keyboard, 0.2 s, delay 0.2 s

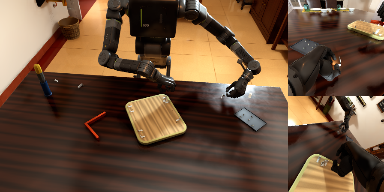R 127 837 926, 13 99 -6, 97 -11 22, 6, tips 17 32 107, 18 62 108, 7 44 74, -10 40 66, -22 40 59. L 495 917 994, -61 79 12, 22 2 97, 5, tips 18 -32 106, 18 -62 108, 6 -43 74, -10 -40 66, -21 -39 59. Base. Camera 943, -1 68 73, 100 1 0

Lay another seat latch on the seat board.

L> w1 i1 q5 l2
